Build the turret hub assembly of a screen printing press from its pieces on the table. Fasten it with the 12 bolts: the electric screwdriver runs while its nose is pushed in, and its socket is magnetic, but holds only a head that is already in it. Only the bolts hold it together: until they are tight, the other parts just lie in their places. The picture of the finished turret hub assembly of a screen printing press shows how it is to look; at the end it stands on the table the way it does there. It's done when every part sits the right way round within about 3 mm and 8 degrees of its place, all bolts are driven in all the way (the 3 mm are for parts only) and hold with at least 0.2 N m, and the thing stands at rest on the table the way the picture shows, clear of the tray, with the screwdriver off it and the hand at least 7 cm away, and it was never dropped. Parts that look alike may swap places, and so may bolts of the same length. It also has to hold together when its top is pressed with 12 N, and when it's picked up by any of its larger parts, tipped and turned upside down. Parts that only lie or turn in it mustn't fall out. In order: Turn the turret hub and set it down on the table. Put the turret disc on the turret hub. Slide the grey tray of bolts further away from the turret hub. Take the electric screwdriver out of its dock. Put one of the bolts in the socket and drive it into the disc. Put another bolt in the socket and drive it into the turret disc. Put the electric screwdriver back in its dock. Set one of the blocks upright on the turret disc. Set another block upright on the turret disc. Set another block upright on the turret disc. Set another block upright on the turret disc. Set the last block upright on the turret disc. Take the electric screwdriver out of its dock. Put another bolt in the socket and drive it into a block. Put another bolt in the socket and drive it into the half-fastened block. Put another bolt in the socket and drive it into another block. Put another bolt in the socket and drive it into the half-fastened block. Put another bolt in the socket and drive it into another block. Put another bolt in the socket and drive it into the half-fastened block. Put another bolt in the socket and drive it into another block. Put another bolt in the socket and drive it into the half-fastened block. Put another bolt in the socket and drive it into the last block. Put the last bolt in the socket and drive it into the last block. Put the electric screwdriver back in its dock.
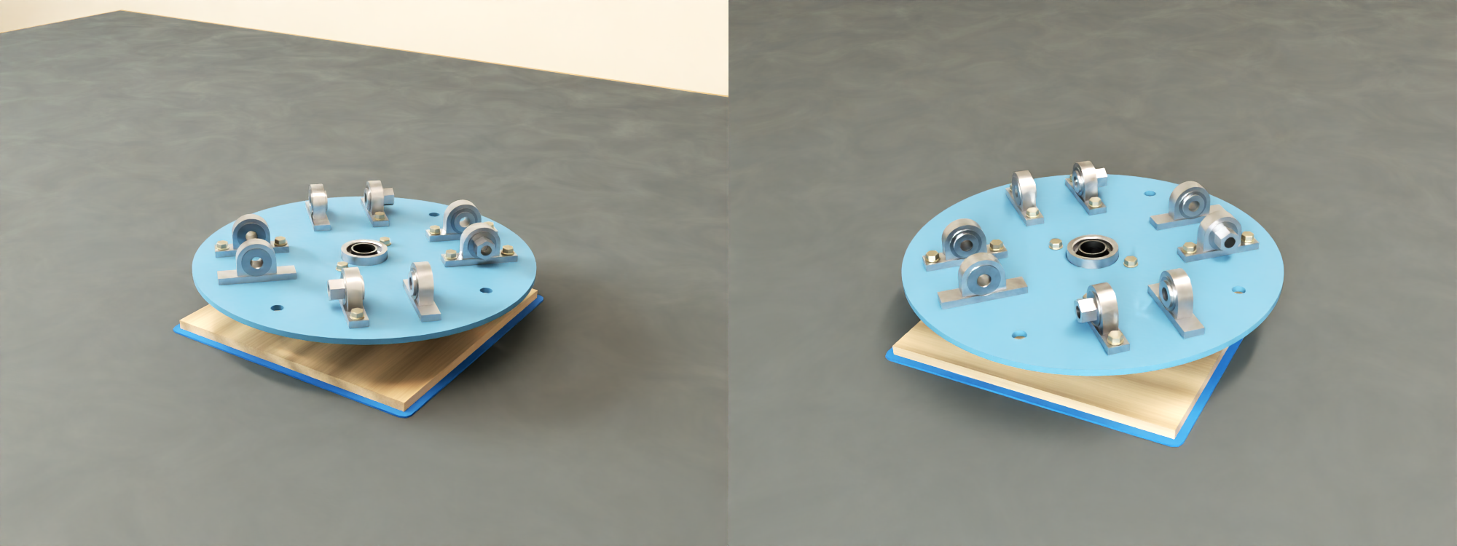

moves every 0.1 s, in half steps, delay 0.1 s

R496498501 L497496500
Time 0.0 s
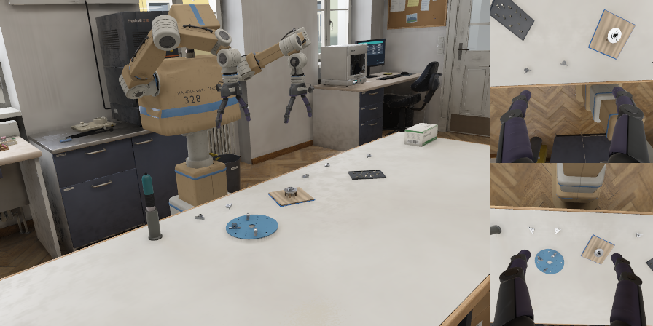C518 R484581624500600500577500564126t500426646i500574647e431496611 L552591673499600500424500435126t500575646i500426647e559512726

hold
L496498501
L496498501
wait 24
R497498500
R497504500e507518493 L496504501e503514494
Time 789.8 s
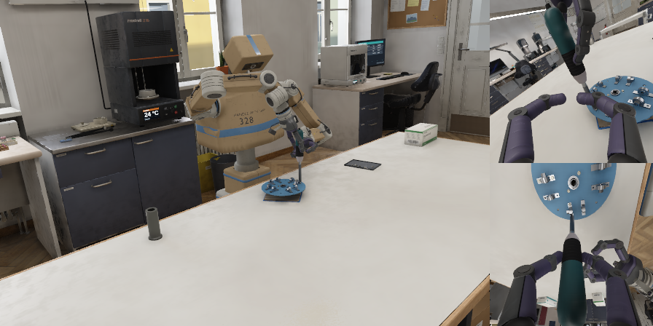C518 R548616638536592515466498594024t500481645i500521646e467545626 L555626653492513401411544513012t500515631i500486631e593633768

L543506526517516421500t500494495i500518490
L546506526517522424500t500489492i500521486e569418504
L544506524517526424500t500491495i500512492
L544508524518530426500t500501503i500491505
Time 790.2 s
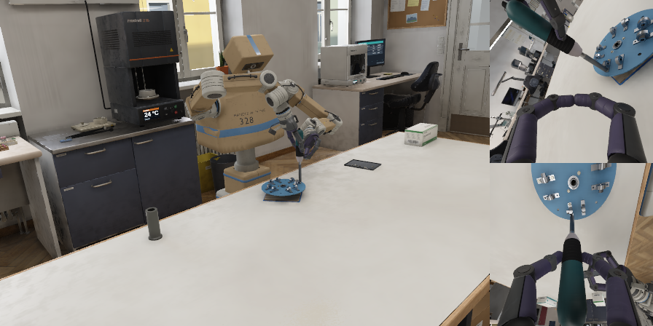C518 R548616638536592515466498594024t500481645i500521646e467545626 L565629658494529404452583528000t500511627i500498625e607620770

L546508526518532426500t500502504i500491505
L543508526518532429500
L543506526517534427500e527430497
L542506524518538431500
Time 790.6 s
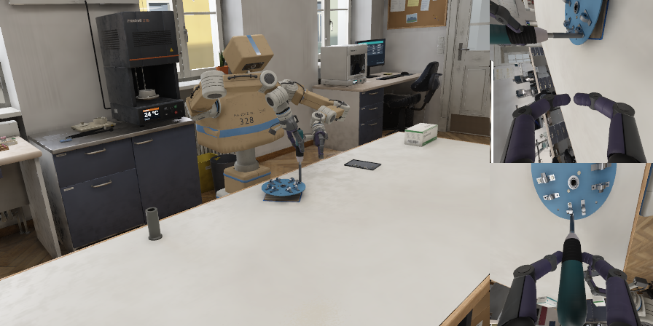C518 R548616638536592515466498594024t500481645i500521646e467545626 L575632664493544411511589544005t500511630i500490630e616604771

L543506526518544434500
L543506526518546437500
L542506524518548437500
L542506521518548437500
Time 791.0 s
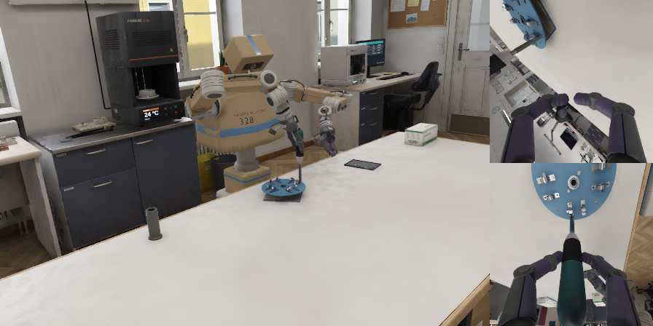C518 R548616638536592515466498594024t500481645i500521646e467545626 L585634670493558419565564541006t500512630i500489630e620592773

L543506523517548438500
L532504517513536455500
L512500508508518479500
hold
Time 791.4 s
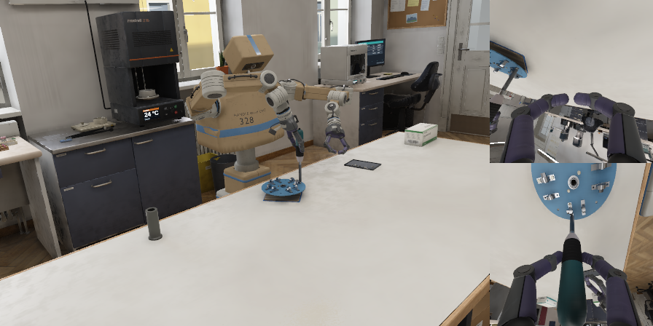C518 R549616638536592515466498594024t500481645i500521646e467545626 L595636674495570429595526518006t500512630i500489630e621586773

hold
hold
hold
hold
L508498506503516486500
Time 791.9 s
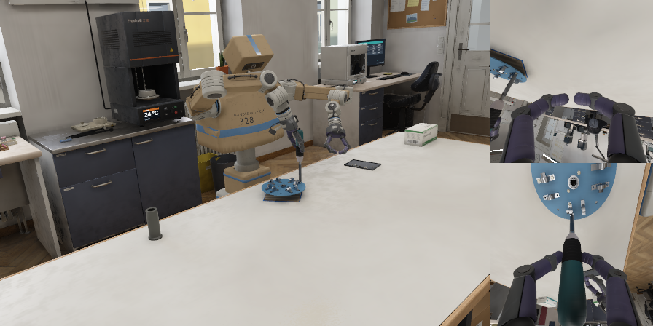C518 R548616638536592515466498594024t500481645i500521646e467545626 L595636674495571430596524517006t500512630i500489630e621585772

L524500514510540466500
L535504520515554454500
L540504523517560451500e502466487
L542504524519564450500
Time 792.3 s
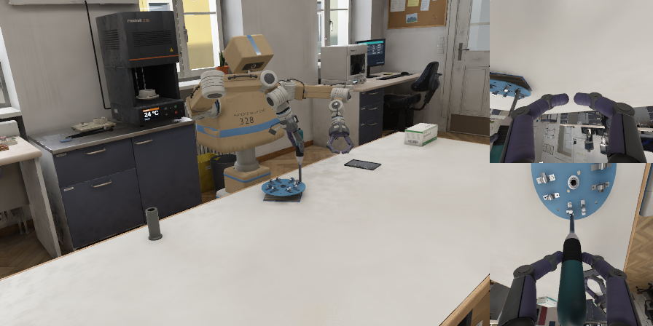C518 R549616638536592515466498594024t500481645i500521646e467545626 L600637677493576435600503494006t500512630i500489630e622582772

L542506524519564450500
L542506521517566454500
L542506521518568461500
L543506523518572464500
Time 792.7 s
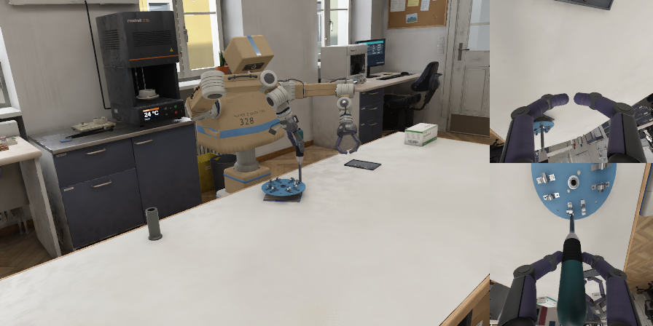C518 R548616638536592515466498594024t500481645i500521646e467545626 L610639682495586449581474447006t500512630i500489630e622576770

L542506521518572467500
L542506521518572467500
L542508521520574468500e489468461
Re506498500 L542508521518574472500e487458460
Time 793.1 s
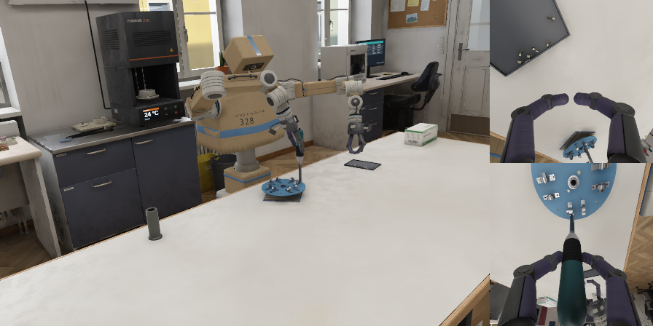C518 R549616638536592515466498594024t500481645i500521646e467545626 L620641686494593465533469411006t500512630i500489630e621571765

L543504523518576475500
L544504522518578481500
L543514523519578485500
L540508520518576487500
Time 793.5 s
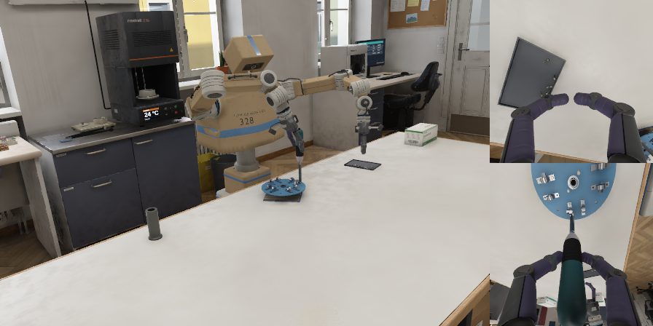C518 R548616638536592515466498594024t500481645i500521646e467545626 L629644691495598481475480405006t500512630i500489630e618564757

L536506521518572487500
L532510520516562488500
L525516515513552491500
L515526510509536495500
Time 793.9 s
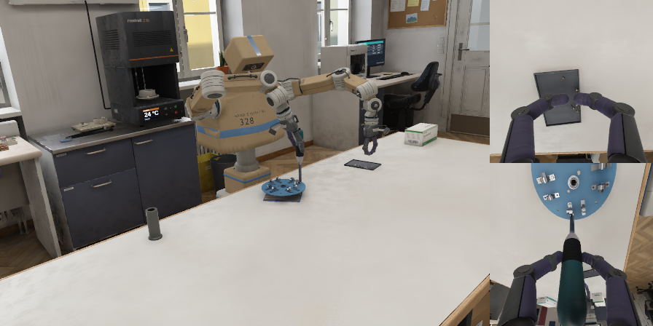C518 R548616638536592515466498594024t500481645i500521646e467545626 L638646695497600495430495429006t500512630i500489630e614562746

L505534506504516496500
L500532506
L498524504
L497514503
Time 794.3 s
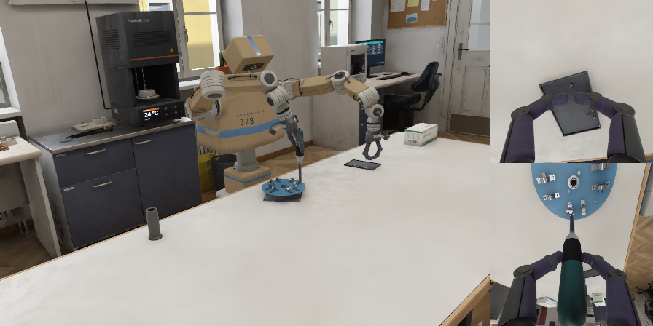C518 R549616638536592515466498594024t500481645i500521646e467545626 L640653697499600500419500442006t500512630i500489630e613566742

hold
hold
hold
hold
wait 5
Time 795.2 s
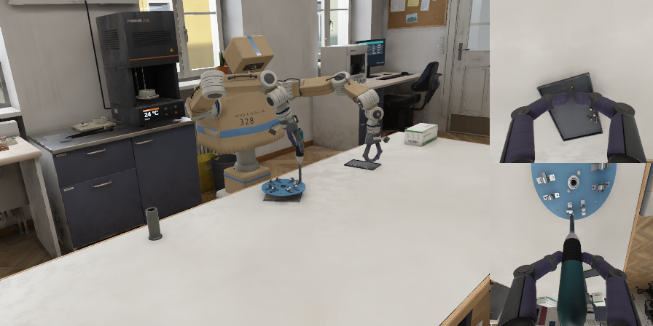C518 R548616638536592515466498594024t500481645i500521646e467545626 L640656697500600500419500442006t500512630i500489630e613567742

hold
Ri500459476
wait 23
L496508504
L496518504
L498520504
L498516504
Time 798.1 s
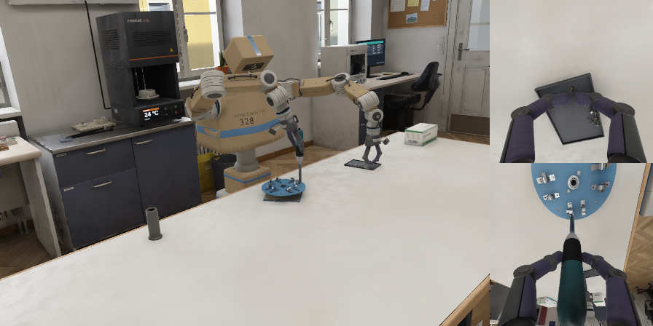C518 R548616638536592515466498594024t500481645i500521646e467545626 L640658697500600500419500442006t500512630i500489630e613568742

L498510504
L497506503
L496504501
L497504500
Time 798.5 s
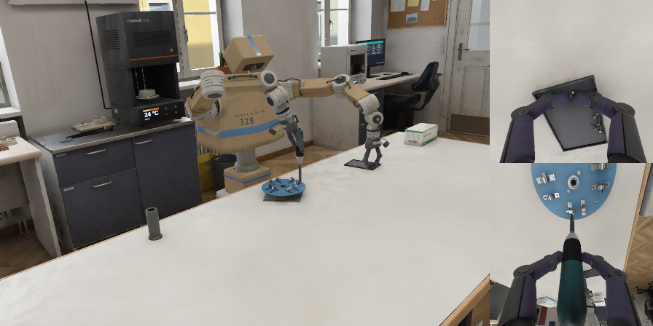C518 R548616638536592515466498594024t500481645i500521646e467545626 L640661697500600500419500442006t500512630i500489630e613570742

hold
L497498503
hold
hold
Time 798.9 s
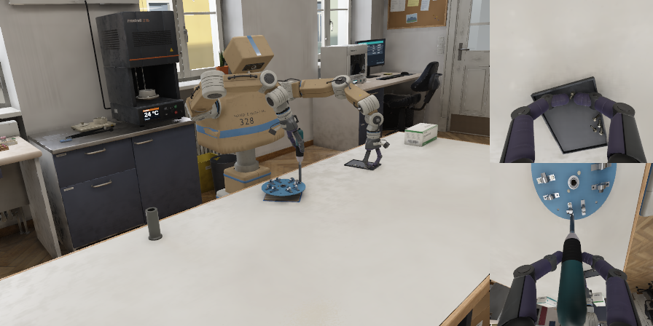C518 R548616638536592515466498594024t500481645i500521646e467545626 L640662697500600500419500442006t500512630i500489630e613571742

hold
Lt500494500i500505500
L497496503500502500500
Li500505500
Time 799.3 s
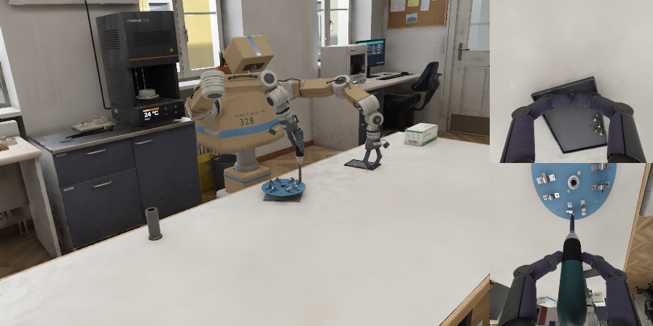C518 R548616638536592515466498594024t500481645i500521646e467545626 L640662697500600500419500442001t500509630i500491631e613571742

L496498501t500500499i500501500
Lt500499499i500504498
Lt500498498i500505497
hold
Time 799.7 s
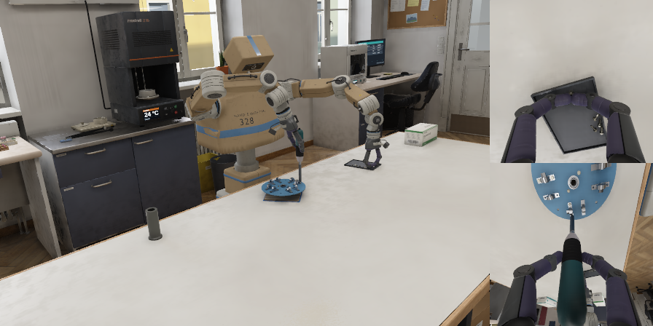C518 R548616638536592515466498594024t500481645i500521646e467545626 L640662697500600500418500442000t500507630i500493630e613571742

L497494503t500497498
L497490503
L496488504
L496486504
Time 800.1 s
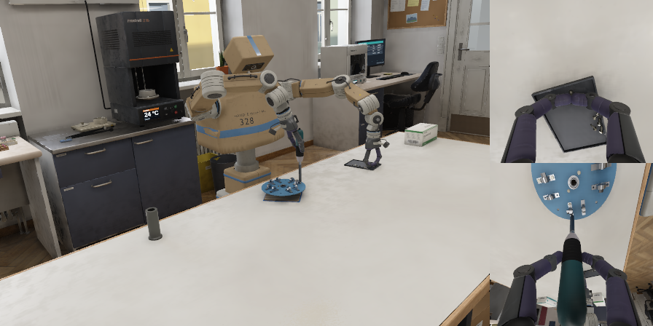C518 R549616638536592515466498594024t500481645i500521646e467545626 L640661697500600500418500442000t500507630i500493630e613571742

L497484503
L499484501
L497488503
hold
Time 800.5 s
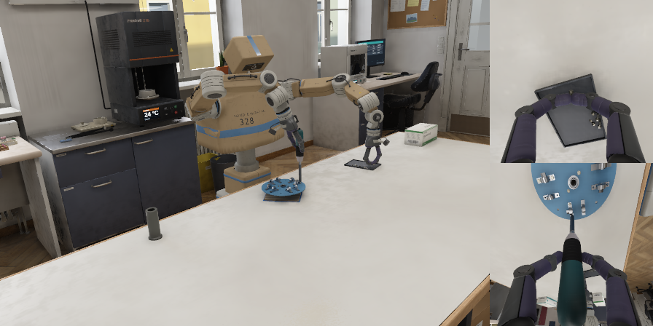C518 R548616638536592515466498594024t500481645i500521646e467545626 L640659697500600500418500442000t500507630i500493630e613569742

L497496503
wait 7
L496494501
R499494501 L496490501500498500500
R499488501 L494484500500496500500
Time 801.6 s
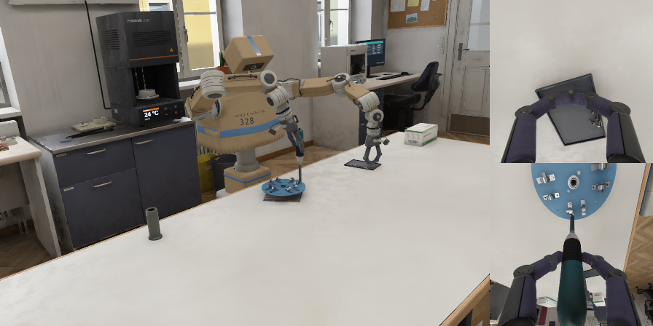C518 R549616638536592515466498594024t500481645i500521646e467545626 L640658697500600500418500442000t500507630i500493630e613569742

R496482501 L492478500499490501500
R496472504 L486474497496478504500
R497462506 L480476494491464508500
R502456509 L473480492488454508500
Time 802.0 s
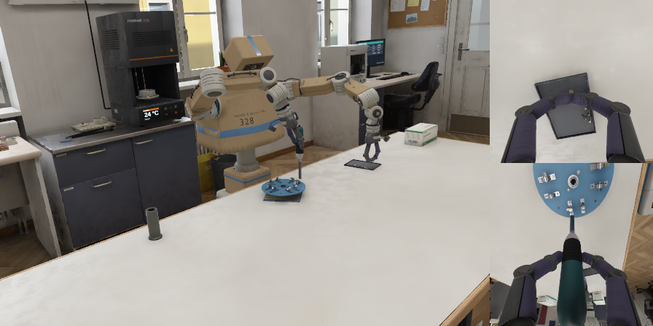C518 R549612638536592515466498594024t500481645i500521646e467543627 L639654696498600497426497433000t500507630i500493630e613567744

R511452515 L466486490487444509500
R519452521 L465488489485436514500
R527460527 L465490489484434515500
R534468534500502500500 L467492487485434516500
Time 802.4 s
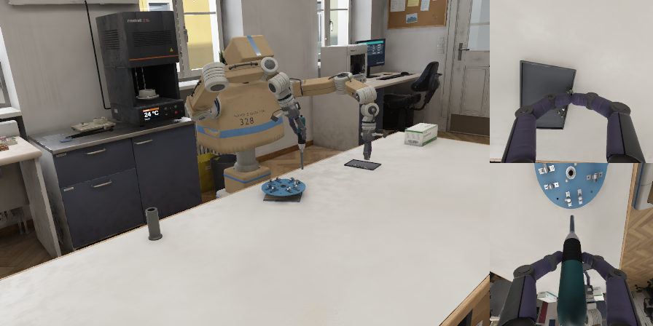C518 R552603641536592515466498594024t500481645i500521646e469538631 L633651693493599485462484409000t500507630i500493630e617568752

R540472540 L465492489487434518500
R537478537 L465490489486436521500t500498499
R531482531 L467490487486436524500
R524486526 L467492487488436528500e506518530
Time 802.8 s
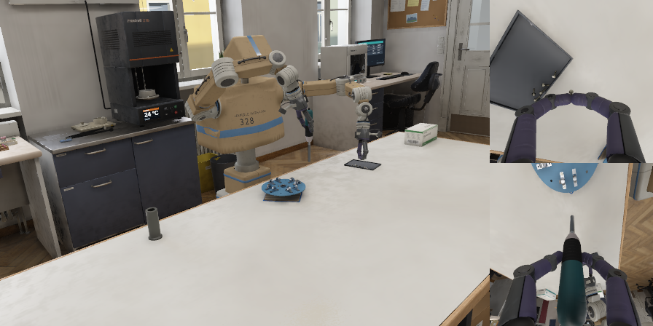C518 R561598649536592514467498594024t500481645i500521646e478536639 L626650690490595471512472405000t500507630i500493630e620572762

R518488519 L465492486489436529500
R510492510 L465492486487438531500
R503496506 L465494486489438532500
R500494506 L465492483489440532500
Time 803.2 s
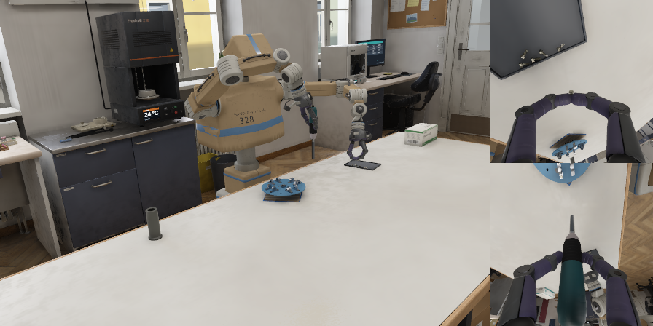C518 R565597653536592514467498594024t500481645i500521646e483534643 L618649687487589456565474428000t500507630i500493630e622578771

R497494503 L464492484490442536500
L464492487490444539500
L465492486490444542500
L465494486491446544500
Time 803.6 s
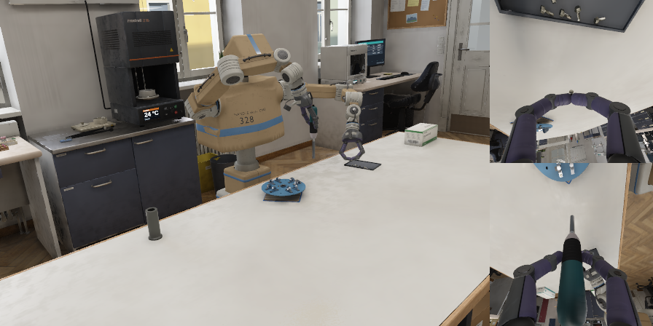C518 R565597653536592514467498594024t500481645i500521646e483534643 L612648684485582445591490460000t500507630i500493630e622582775

L464494484491448544500
L464492484491448546500
L465490486491448549500
L471490489494458541500
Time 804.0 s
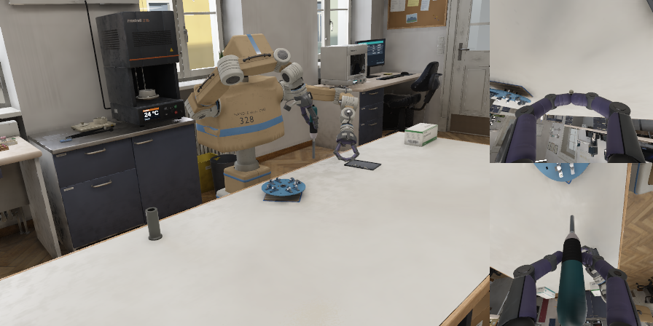C518 R565597653536592514467498594024t500481645i500521646e483534643 L603647680482571432596526502000t500507630i500494630e621589781

L485494495496478523500
L493496498
hold
hold
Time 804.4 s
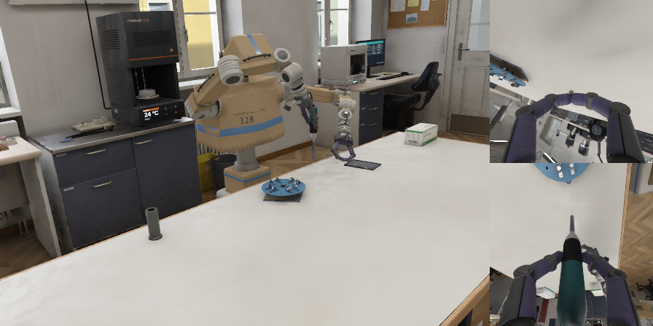C518 R565597653536592514467498594024t500481645i500521646e483534643 L602646679482568429593536511000t500507630i500494630e620591782

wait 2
L492496497500492508500e502498496
L481496491497476530500
R494496503 L472494485494464546500
L468494483494458555500
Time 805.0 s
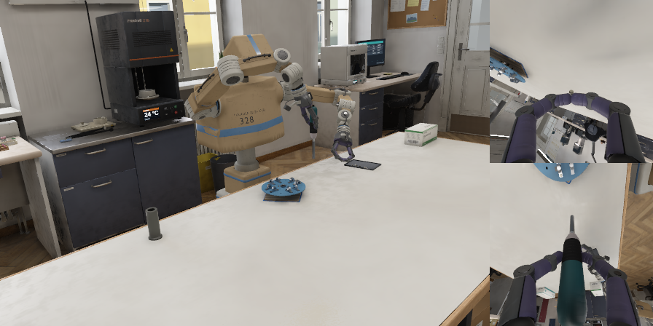C518 R565597653536592514467498594024t500481645i500521646e483534643 L600646678481566427588545518000t500507630i500494630e620591782

L465492483495458556500
L465492486494460555500
L465492486494462555500
L465492486495466559500
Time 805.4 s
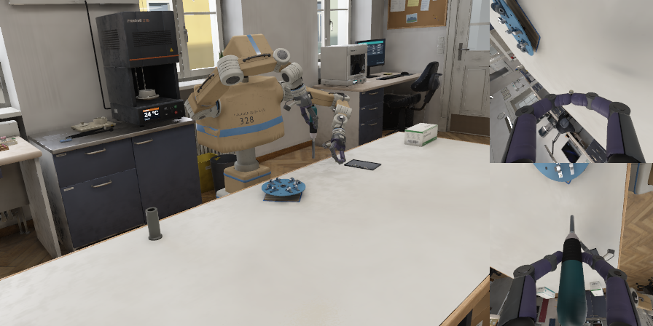C518 R565597653536592514467498594024t500481645i500521646e482534643 L593645674480555419553576538000t500507630i500494630e618598784

L464492484495468562500
L465492486495470562500
L467492485495474562500i500504497e487530498
L467492485495474565500
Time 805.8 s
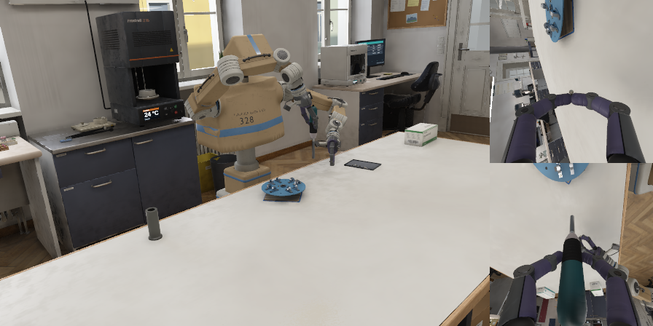C518 R565597653536592514467498594024t500481645i500521646e483534643 L585643670478542412504590543000t500507630i500494630e615605785

L467492485496476564500
L464494484496478564500
L465494483496480564500
L465494483496484566500
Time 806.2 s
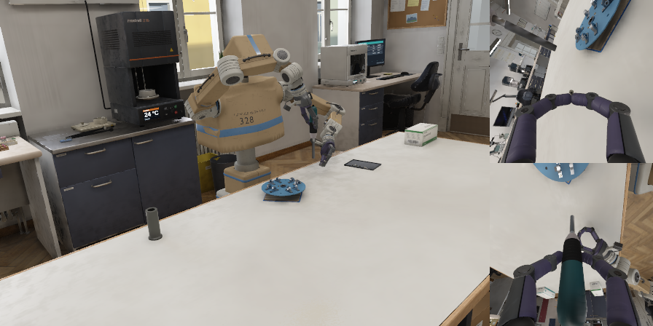C518 R565597653536592514467498594024t500481645i500521646e483534643 L578642666477529407453581536000t500507630i500494630e611613785

L467494485496486566500
L467492485497488568500
L468494486498490562500
L468494486496492561500
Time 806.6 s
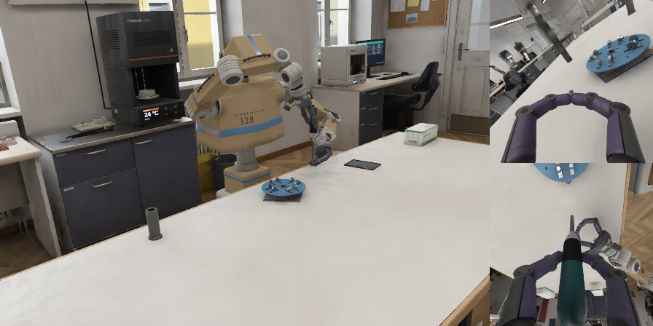C518 R565597653536592514467498594024t500481645i500521646e483534643 L572640663477515404417548528000t500507630i500494630e605622783

L471494486497494552500e471532486
L474494483497494544500
L480496481497494532500
L484498480499496523500
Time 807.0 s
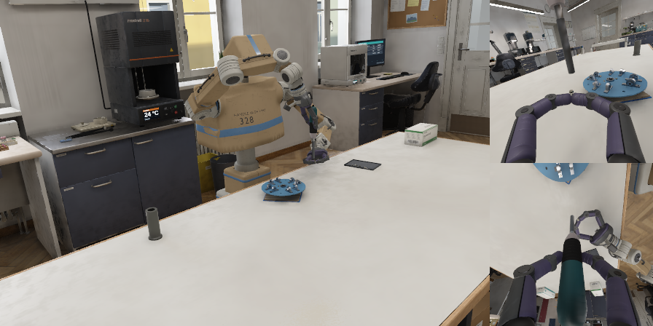C518 R565597653536592514467498594024t500481645i500521646e483534643 L566639659478503403403511523000t500507630i500494630e598630781

L487498480499498514500
L491498481
L493498487
L495498491
